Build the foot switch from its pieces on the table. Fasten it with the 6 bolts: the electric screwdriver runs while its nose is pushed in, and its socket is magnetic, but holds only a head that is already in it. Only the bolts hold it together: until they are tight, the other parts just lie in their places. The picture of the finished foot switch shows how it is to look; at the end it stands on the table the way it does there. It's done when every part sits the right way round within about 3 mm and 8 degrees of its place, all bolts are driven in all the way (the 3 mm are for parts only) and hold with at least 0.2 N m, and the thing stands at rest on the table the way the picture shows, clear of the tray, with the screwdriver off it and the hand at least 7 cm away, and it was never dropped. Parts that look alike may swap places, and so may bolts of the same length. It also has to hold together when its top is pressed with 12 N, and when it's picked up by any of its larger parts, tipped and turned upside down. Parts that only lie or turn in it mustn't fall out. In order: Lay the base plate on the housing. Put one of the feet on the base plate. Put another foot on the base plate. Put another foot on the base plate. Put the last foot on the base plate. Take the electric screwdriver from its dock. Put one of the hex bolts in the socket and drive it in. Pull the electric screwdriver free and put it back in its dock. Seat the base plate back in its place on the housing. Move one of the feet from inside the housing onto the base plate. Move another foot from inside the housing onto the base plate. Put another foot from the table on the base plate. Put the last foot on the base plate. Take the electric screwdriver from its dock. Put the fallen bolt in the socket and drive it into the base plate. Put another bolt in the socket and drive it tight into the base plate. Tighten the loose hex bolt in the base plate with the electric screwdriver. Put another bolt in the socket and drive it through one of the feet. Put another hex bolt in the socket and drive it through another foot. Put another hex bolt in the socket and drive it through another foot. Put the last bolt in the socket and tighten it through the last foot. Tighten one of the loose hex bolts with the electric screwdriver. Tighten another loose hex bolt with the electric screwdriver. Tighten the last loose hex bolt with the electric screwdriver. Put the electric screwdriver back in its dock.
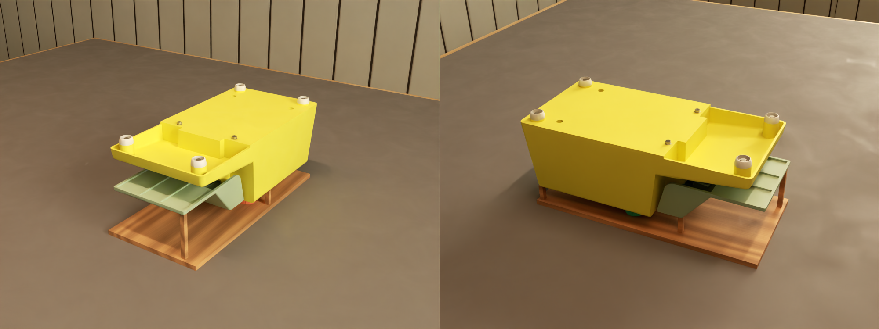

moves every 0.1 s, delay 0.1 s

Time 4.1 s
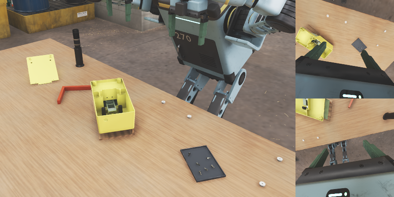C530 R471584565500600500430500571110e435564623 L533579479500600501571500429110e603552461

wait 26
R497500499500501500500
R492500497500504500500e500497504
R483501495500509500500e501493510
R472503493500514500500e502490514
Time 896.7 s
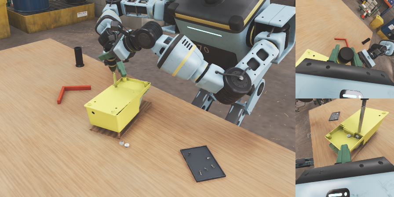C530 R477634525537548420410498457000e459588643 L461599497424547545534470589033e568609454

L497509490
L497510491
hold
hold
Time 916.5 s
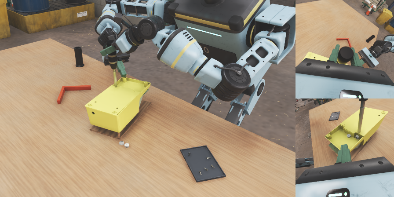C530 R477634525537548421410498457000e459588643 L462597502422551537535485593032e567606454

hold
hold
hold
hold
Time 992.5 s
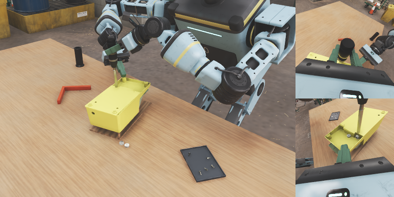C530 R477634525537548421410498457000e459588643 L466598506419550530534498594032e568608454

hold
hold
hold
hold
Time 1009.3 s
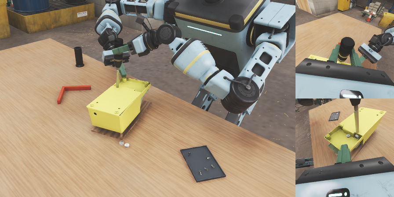C530 R477634524537548421410498457000e459587642 L472598507412537530534505594032e575616451

hold
hold
hold
hold
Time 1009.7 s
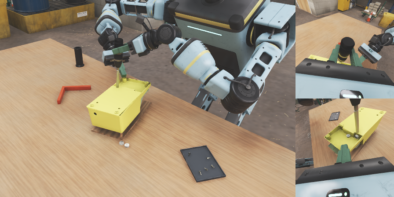C530 R477634524537548421410498457000e459587642 L472598507412537530534506594032e575616451

hold
hold
hold
hold
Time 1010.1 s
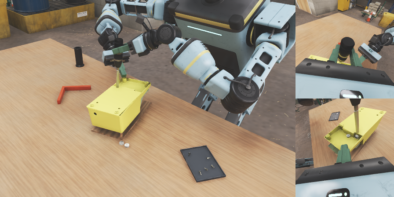C530 R477634524537548421410498457000e459587642 L472598507412537530534506594032e575616451

L497502500
hold
hold
hold
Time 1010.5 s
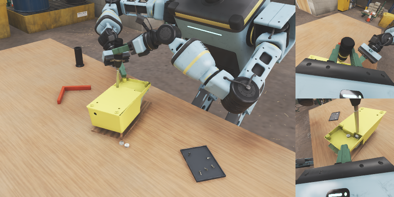C530 R477634524537548421410498457000e459587642 L472598507412537530534506594032e575616452

hold
hold
hold
hold
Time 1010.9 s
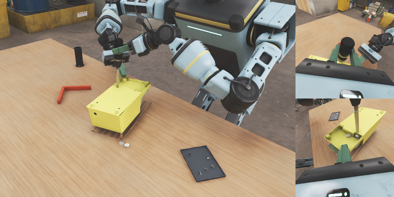C530 R477634524537548421410498457000e458587642 L472598507412537530534506594032e575616452

hold
hold
hold
hold
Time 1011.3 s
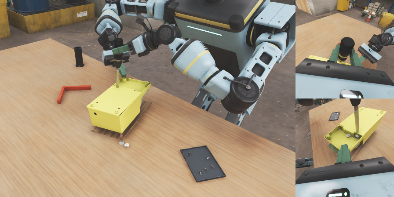C530 R477634524537548421410498457000e459587642 L472598507412536530534506594032e575616451

hold
hold
hold
hold
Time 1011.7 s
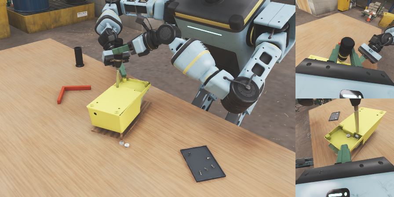C530 R477634524537548421410498457000e459587642 L472598507412537530534506594032e575616452

hold
hold
R500514502
R500513502
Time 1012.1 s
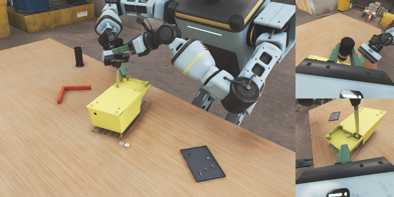C530 R477634524537548421410498457000e459587642 L472598507412537530534506594032e575616452

R500512503
R500509503
R500507503
R500504503 L498501500
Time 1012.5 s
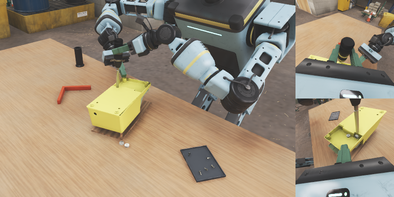C530 R477634524537549421410499457000e458587642 L472598507412537530534506594032e575616452

R499500503
R498495505
R497490505
R497486505
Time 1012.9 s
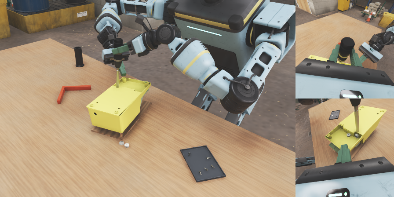C530 R477632526538551422410500456000e459586643 L471598507412537530534505594032e575616451

R497486504
R498489504
R499493503
R499496501
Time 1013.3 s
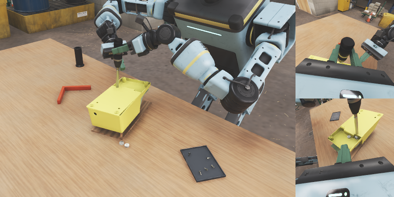C530 R476627528537551423410500456000e460585646 L471598507412536530534506594032e575616452

hold
hold
hold
hold
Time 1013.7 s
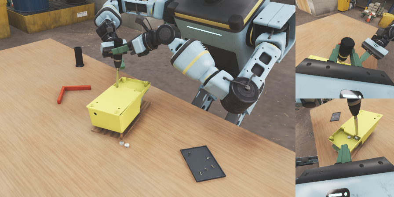C530 R476626528537551423410500456000e461585646 L471598507412536530534506594032e575616452

hold
hold
hold
hold
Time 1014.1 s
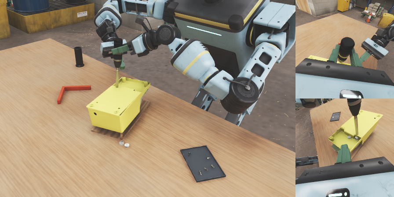C530 R476626528538551423410500456000e461585646 L471598507412536530534506594032e575616452

hold
hold
hold
R500500500499499502500
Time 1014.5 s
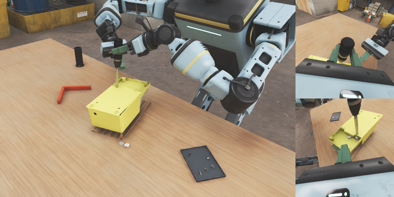C530 R476626528538551423410500456000e461585646 L471598507412536530534506594032e575616452

R501499501498497504500
R502497502496495508500
R504496503492492514500
R506494504489489519500
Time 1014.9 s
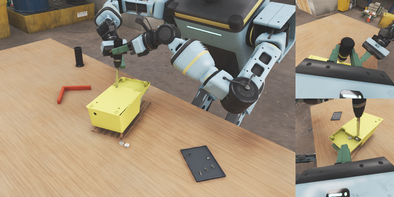C530 R477625529537551422413489451000e461585647 L471598507412536530534506594032e575616452

R506492505487486523500
R507491505486484526500
R506490504486484527500
R505490502486484527500
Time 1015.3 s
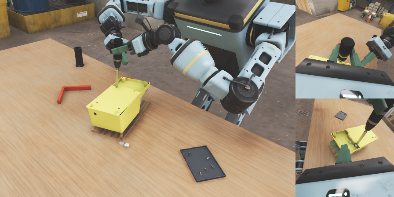C530 R480622531536549421436451441000e463586650 L471598507412537530534506594032e575616452

R504491499485484527500
R502492496485485527514
R498493493486485528510
R496496491486485528520
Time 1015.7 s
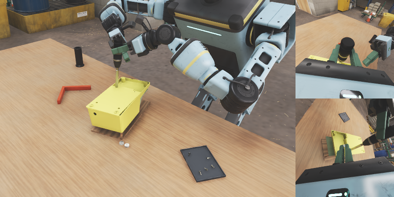C530 R481617530535546419477420445011e464586652 L471598507412537530534506594032e575616452

R494499490486485528500
R493500489486485528525
R492502489486486528500e494498491
R492503489486486529500
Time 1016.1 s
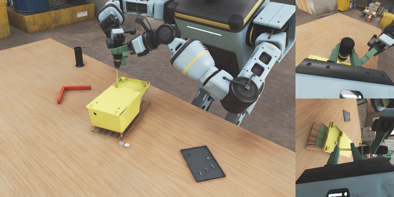C530 R478617526534544417525411463036e462587648 L471598507412537530534506594032e575616452

R492503489486486529500
R492504489486486529500
R491504490486486529500
R491504491487487529500
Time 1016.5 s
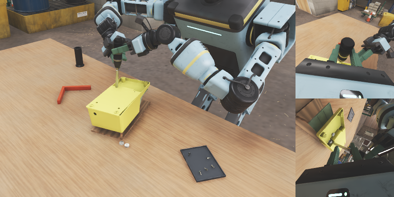C530 R475618521533542415567426490036e460587644 L471598507412537530534506594032e575616452

R492505491487487530500
R492505491486487530500
R491505491486488529500
R492505491488489527500e496504493
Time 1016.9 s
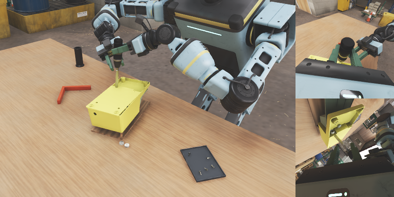C530 R471621517532539414592463517036e458590641 L471598507412537530534506594032e575616452

R494504492490490523500 Le501501498
R495502494492492518500
R497502496495495512500
R498503498497498507500
